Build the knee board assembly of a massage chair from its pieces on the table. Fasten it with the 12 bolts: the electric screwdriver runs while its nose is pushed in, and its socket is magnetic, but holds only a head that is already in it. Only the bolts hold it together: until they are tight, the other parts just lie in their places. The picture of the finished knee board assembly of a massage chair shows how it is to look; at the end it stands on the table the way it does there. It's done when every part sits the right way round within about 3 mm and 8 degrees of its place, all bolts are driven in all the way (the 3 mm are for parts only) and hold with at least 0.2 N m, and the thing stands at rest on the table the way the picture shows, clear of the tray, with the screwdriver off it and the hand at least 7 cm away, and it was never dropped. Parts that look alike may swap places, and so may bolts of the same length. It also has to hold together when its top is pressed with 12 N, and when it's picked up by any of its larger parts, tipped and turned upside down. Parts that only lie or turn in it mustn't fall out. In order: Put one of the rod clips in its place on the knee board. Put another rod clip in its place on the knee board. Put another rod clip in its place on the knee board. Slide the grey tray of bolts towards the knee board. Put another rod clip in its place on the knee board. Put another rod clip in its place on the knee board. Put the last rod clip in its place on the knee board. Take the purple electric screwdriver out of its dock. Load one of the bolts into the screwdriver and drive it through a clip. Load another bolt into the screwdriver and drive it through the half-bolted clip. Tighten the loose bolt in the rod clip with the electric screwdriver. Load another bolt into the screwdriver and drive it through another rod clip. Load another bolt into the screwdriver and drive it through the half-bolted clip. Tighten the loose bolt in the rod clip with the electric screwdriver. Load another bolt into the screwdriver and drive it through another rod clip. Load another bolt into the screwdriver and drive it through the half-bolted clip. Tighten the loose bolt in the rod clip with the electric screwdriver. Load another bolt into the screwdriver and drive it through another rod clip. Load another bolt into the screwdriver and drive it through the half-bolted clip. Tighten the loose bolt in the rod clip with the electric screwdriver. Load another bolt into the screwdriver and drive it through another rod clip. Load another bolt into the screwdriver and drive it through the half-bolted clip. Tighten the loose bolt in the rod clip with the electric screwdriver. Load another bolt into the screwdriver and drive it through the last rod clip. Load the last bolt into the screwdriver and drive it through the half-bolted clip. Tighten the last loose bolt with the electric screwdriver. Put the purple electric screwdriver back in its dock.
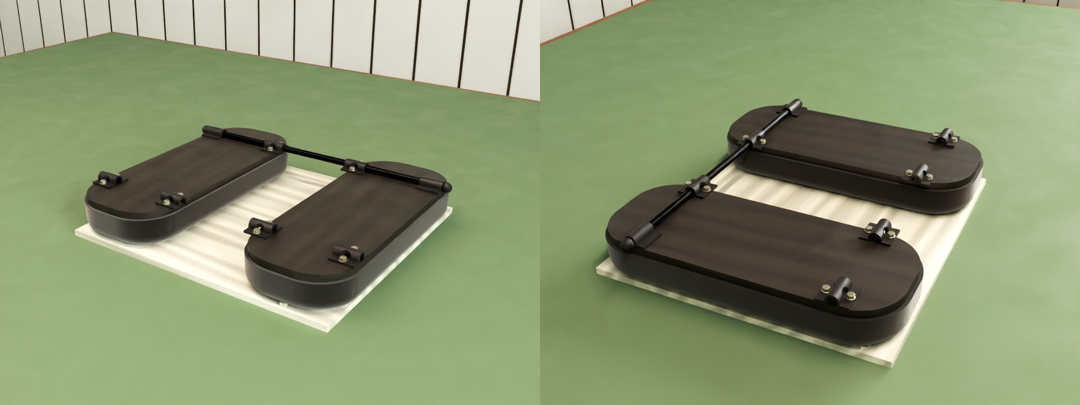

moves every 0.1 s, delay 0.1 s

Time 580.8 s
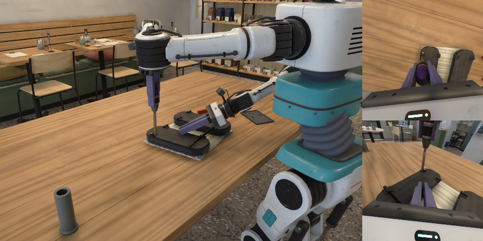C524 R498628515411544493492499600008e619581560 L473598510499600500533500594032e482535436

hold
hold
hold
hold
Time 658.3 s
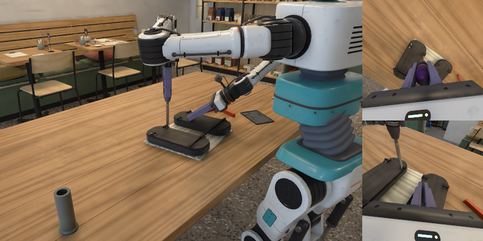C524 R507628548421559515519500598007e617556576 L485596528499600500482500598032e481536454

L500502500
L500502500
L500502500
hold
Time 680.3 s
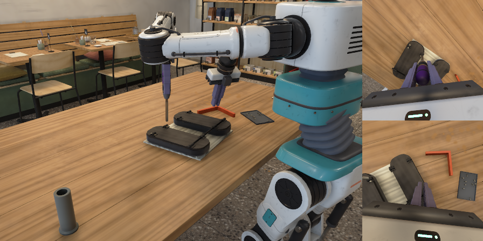C524 R538614552492595529596501526007e607546572 L484593531499600500482500598032e481536457

R523497504485530498500
R523498505485531500500
R523498505485531501500
R524498506485530503500
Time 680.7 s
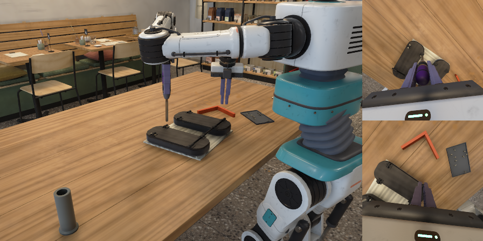C524 R547613554501599510599501485007e613550576 L484593531499600500482500598032e481536457

R523499507486530505500e540513518
R523501508486530506500
R523502508488530508500
R523502509490531508500
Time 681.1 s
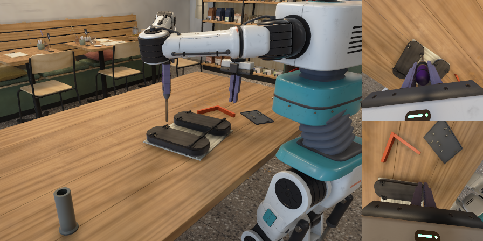C524 R558612557490599489579501438007e636558584 L484593531499600500482500598032e481536457

R524503508494532505500
R526504508497533502500
R527506507499534501500
R527507508500534500500
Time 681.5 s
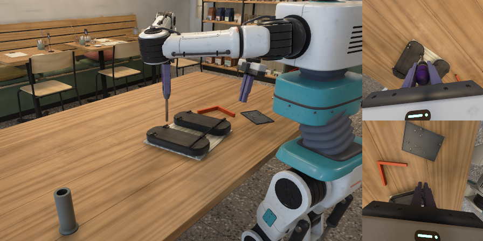C524 R569614561478597491539501408007e655563586 L484593531499600500482500598032e481536457

R527507508500534499500
R527507509500534499500
R527508509500534500500
R527510509500535500500
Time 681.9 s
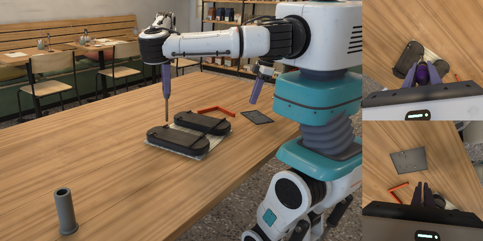C524 R580617565477597503488501401007e667567584 L484593531499600500482500598032e481536457

R527512508499535500500
R526515508499534500500
R524519508500531499500e517507492
R522522506500528499500
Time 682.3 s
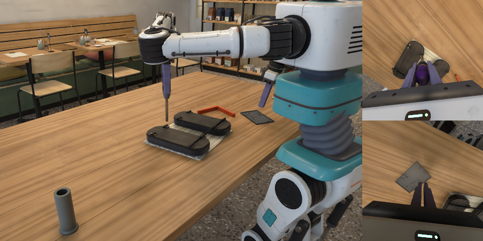C524 R592624569481597513442500419007e676570580 L484593531499600500482500598032e481536457

R516524504500521500500
R511524502500514500500
R506521500500507500500
R502515499
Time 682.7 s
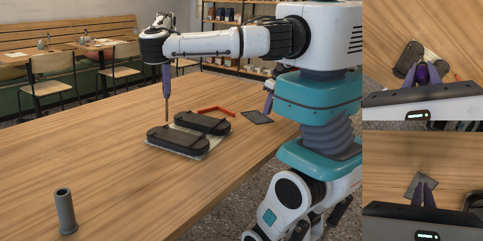C524 R597633571485597517425500434007e680573577 L484593531499600500482500598032e481536457

R500507500
R499502500500500500500
hold
hold
hold
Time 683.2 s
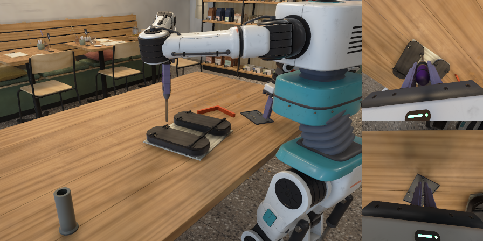C524 R597636570485597517424500435007e680574575 L484593531499600500482500598032e481536457

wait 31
R500503500
R500508500500498500500
R500510500
R501509500
R500506500
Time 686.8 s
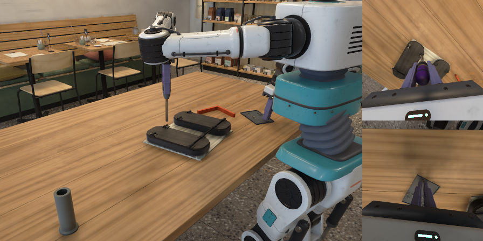C524 R597638571485597517425500434007e681575575 L484593531499600500482500598032e481536457

hold
hold
hold
hold
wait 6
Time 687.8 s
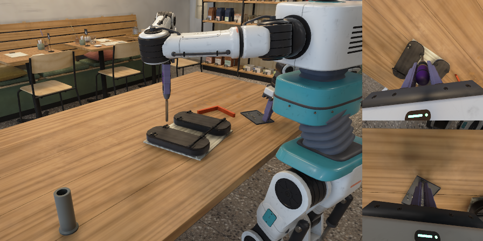C524 R597640570485597517425500433007e681575574 L484593531499600500482500598032e481536457

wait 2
R500501500501500500493
hold
R500501500500500500500
hold
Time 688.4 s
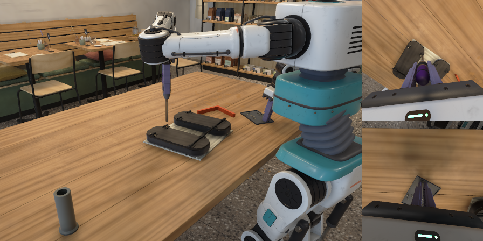C524 R597640571485597518425501433001e681576574 L484593531499600500482500598032e481536457

hold
hold
hold
hold
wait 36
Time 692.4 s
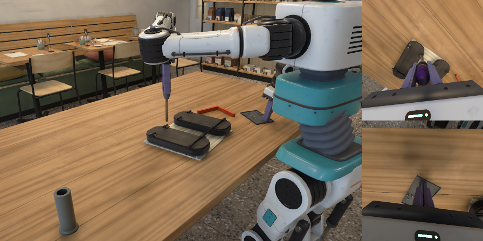C524 R597640571485597518425500433002e681575574 L484593531499600500482500598032e481536457

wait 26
R501499500
R501491500
R499481500500498500500
R494471499500490500500
R490466498500481500500
